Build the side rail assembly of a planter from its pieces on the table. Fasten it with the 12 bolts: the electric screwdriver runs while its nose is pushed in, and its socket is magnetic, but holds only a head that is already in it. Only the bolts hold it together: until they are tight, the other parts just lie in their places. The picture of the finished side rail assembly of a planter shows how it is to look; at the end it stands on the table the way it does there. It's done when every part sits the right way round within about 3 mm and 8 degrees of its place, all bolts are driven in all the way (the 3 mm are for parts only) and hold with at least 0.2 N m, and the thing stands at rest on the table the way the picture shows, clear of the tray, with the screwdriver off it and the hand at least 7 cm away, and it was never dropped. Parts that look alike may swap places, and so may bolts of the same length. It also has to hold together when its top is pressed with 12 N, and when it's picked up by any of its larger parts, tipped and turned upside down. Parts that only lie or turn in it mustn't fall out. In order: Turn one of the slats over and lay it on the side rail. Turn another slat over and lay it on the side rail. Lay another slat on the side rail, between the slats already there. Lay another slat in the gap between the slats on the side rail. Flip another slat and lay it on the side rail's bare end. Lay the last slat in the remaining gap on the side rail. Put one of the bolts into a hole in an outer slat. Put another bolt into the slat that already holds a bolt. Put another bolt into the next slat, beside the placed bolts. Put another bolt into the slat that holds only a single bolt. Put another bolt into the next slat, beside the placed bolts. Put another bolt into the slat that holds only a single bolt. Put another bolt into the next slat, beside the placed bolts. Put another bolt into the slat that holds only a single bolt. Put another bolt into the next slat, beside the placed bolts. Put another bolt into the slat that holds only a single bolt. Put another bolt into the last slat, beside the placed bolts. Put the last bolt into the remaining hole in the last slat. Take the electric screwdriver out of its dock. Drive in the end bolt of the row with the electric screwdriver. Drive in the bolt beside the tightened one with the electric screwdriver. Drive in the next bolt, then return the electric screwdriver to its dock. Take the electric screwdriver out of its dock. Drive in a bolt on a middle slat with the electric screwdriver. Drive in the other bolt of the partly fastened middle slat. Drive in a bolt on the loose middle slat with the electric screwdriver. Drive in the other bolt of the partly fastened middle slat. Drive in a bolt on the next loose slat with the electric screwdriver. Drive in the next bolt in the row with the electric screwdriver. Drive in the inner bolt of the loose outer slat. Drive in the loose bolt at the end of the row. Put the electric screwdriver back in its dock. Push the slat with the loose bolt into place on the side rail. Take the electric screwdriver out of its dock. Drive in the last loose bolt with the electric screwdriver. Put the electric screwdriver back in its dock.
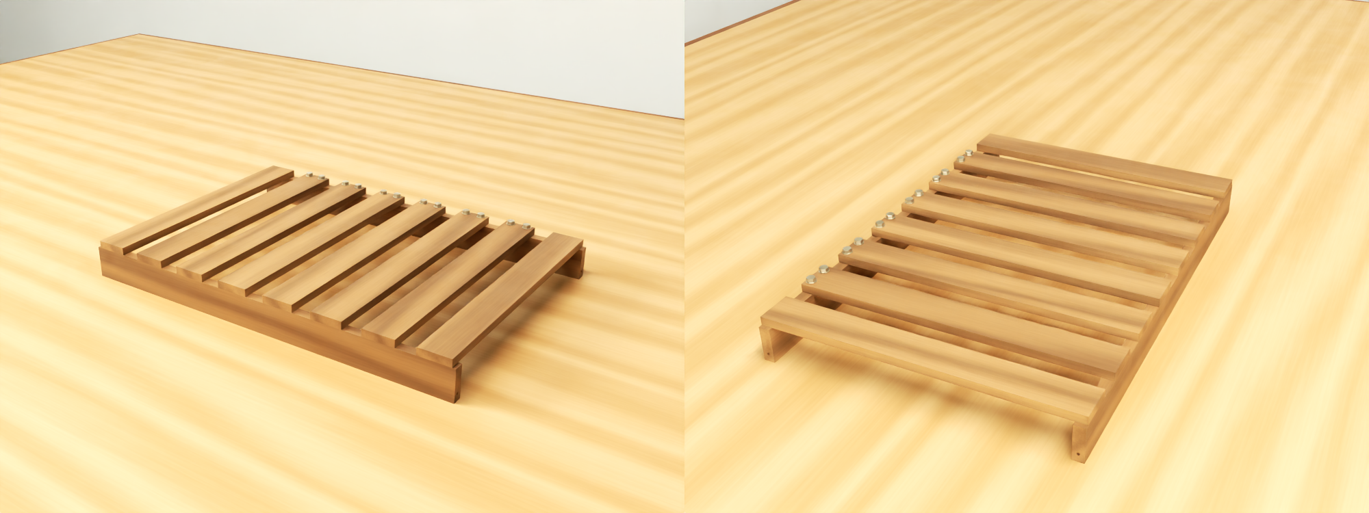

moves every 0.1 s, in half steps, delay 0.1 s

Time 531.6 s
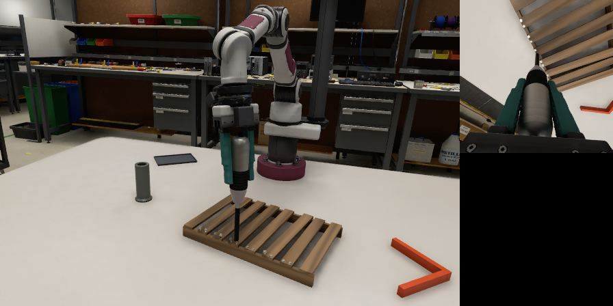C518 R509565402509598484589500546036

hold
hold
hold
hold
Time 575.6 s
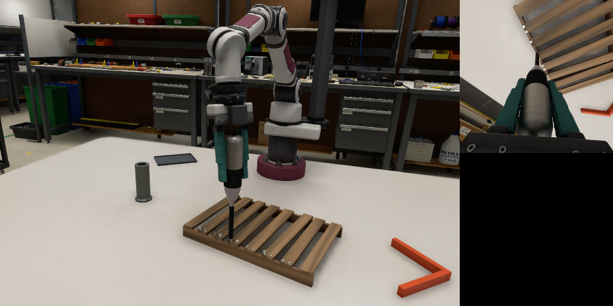C518 R506565404508598484589500546036

R500500500
R503502500
hold
R500500500
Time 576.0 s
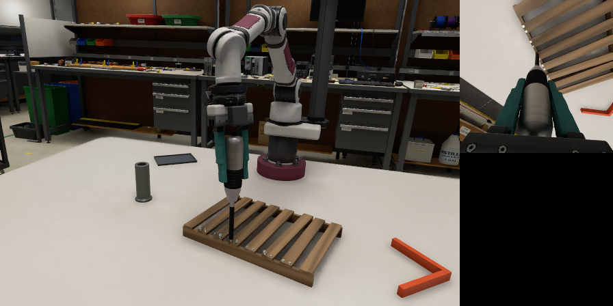C518 R506565404508598484589500546036

hold
hold
hold
hold
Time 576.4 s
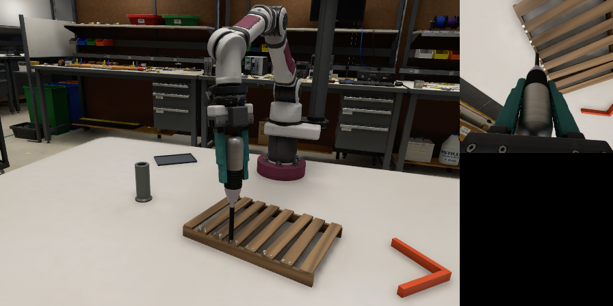C518 R506565404508598484589500546036

hold
hold
hold
hold
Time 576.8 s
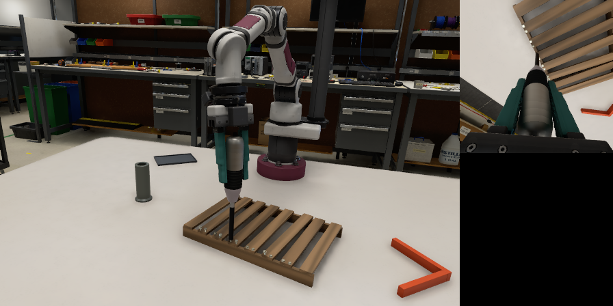C518 R506565404508598484589500546036

hold
hold
hold
hold
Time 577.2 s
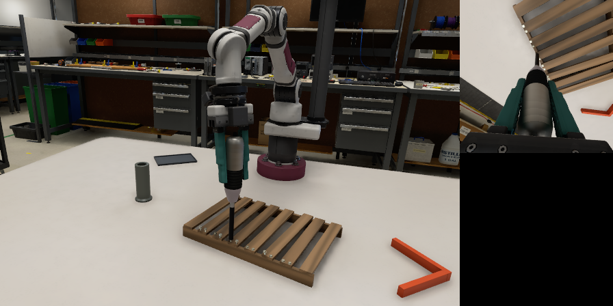C518 R506565404508598484589500546036

R500502500
hold
R500504503
R500506503
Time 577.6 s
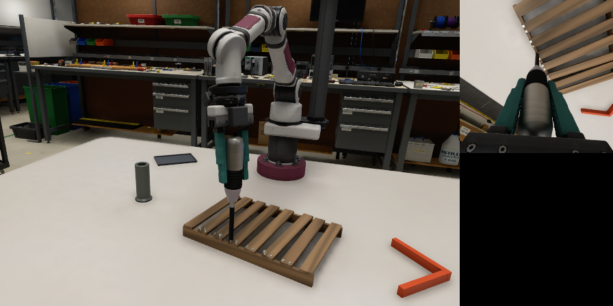C518 R506565404508598484589500546036

R499506501
R500506500
hold
hold
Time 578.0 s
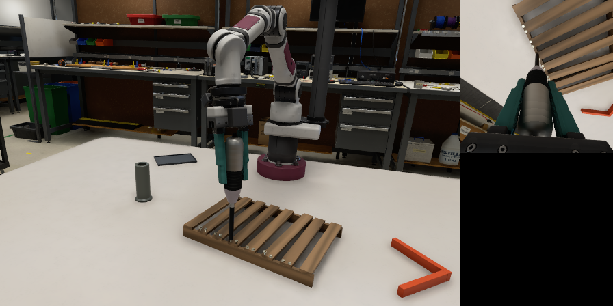C518 R506566404509598484589500546036

hold
hold
hold
hold
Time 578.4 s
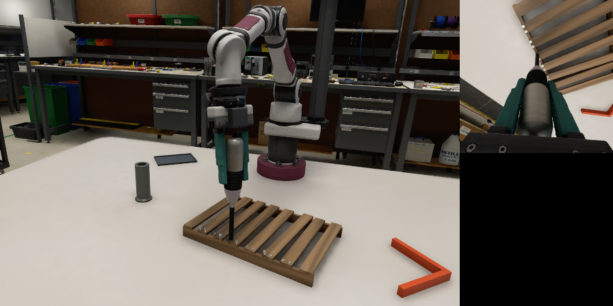C518 R506566404509598484589500546036

hold
hold
hold
hold
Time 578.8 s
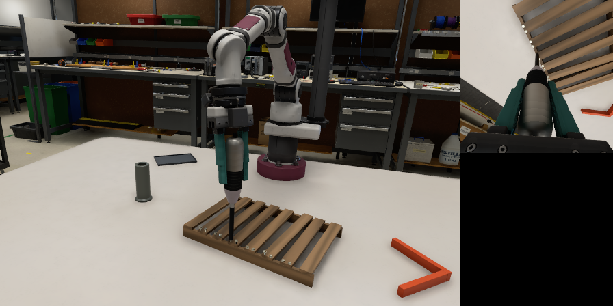C518 R506566404509598484589500546036

hold
hold
hold
hold
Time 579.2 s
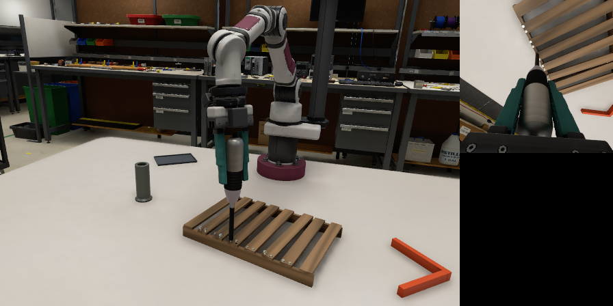C518 R506566404509598484589500546036

hold
hold
hold
hold
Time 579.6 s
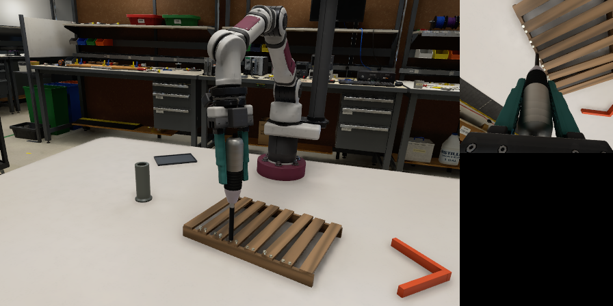C518 R506566404509598484589500546036

hold
hold
hold
hold
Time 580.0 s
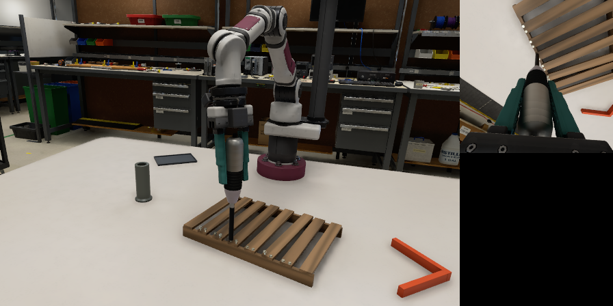C518 R506566404509598484589500546036

hold
hold
hold
hold
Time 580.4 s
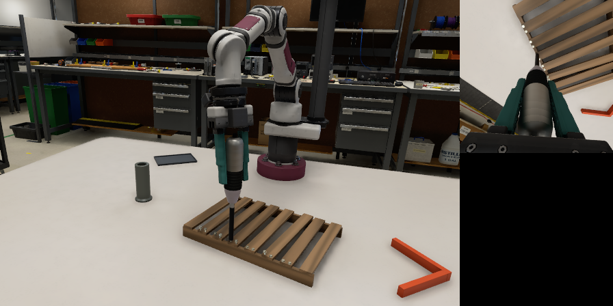C518 R506566404509598484589500546036

hold
hold
hold
hold
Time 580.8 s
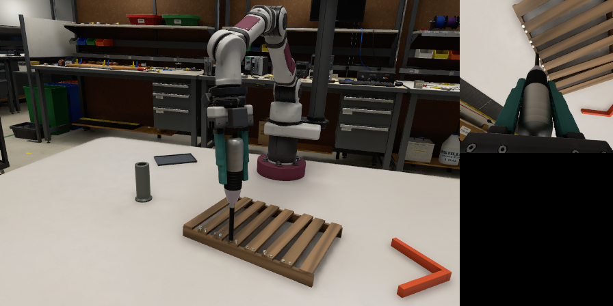C518 R506566404509598484589500546036

hold
hold
R500506500
R499510501
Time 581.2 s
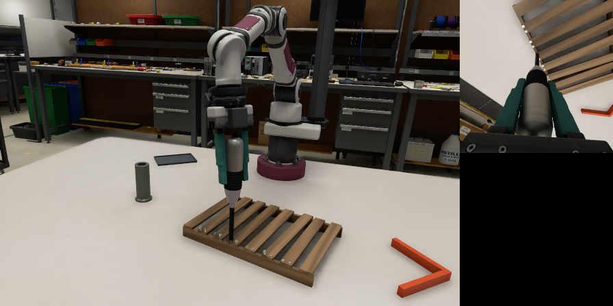C518 R506566404509598484589500546036

hold
R500506500
hold
hold
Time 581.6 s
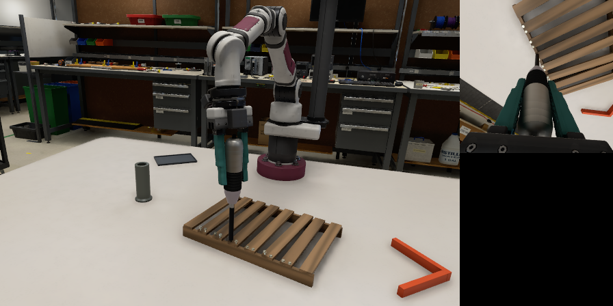C518 R506566404509598484589500546036

hold
R500508500
hold
hold
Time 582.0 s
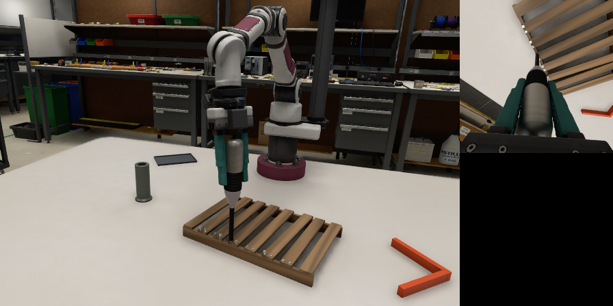C518 R506566404509598484589500546036

hold
hold
hold
hold
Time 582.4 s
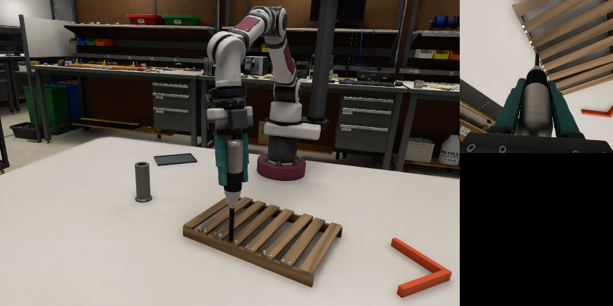C518 R506567404509598484589500546036

hold
hold
hold
hold
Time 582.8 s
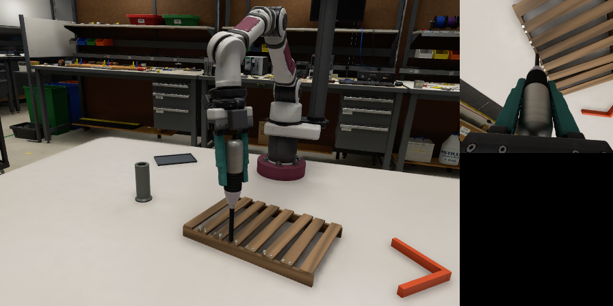C518 R506567404509598484589500546036

R500506500
hold
R500508500
hold
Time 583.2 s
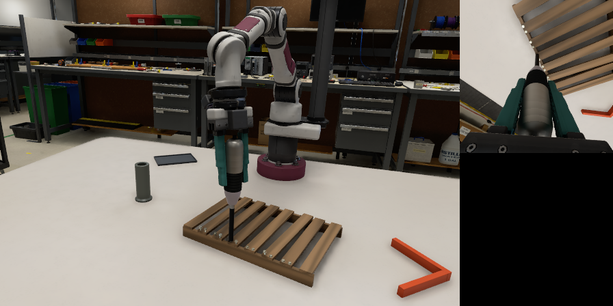C518 R506567404509598484589500546036

hold
hold
hold
hold
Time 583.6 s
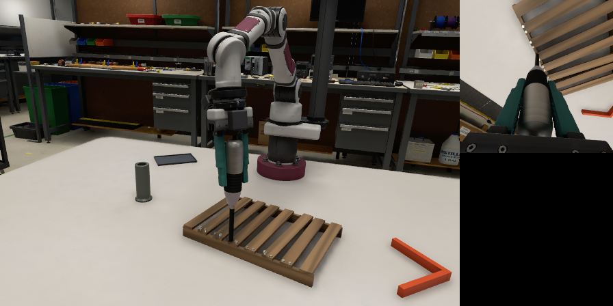C518 R506567404509598484589500546036

hold
hold
hold
hold
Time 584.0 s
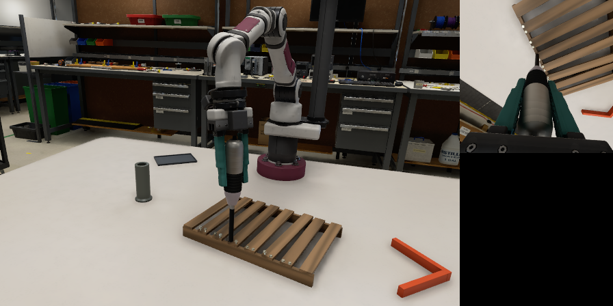C518 R506567404509598484589500546036

hold
hold
hold
hold
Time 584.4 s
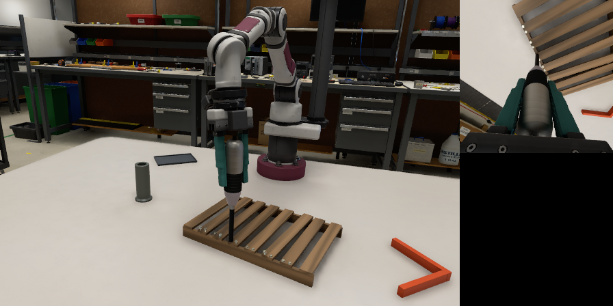C518 R506567404509598484589500546036

hold
hold
hold
hold
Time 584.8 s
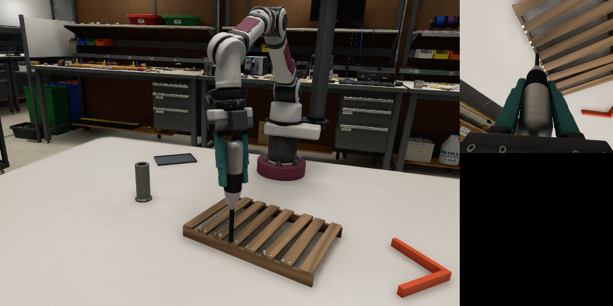C518 R506567404509598484589500546036

hold
hold
hold
hold
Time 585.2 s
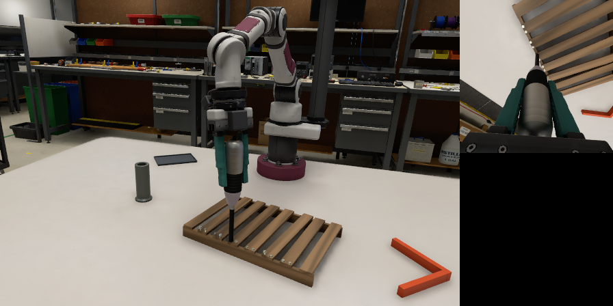C518 R506567404509598484589500546036

hold
hold
hold
hold
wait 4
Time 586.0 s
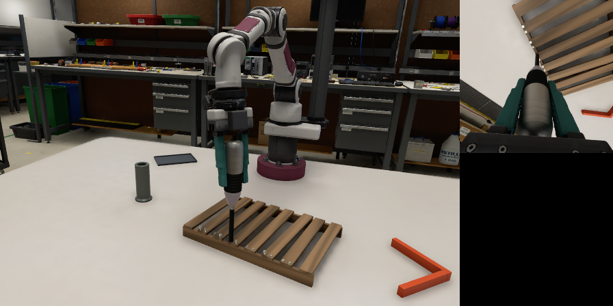C518 R506567404509598484589500546036

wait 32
R500504500
R500498500
R500494500499498501500
R509496506494498509500
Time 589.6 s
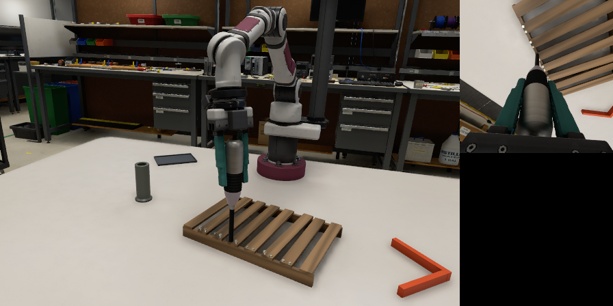C518 R506566404509598484589500546036

R517498508489500517500
R524498512488500521500
R527498515486500526500
R527500515486500523500
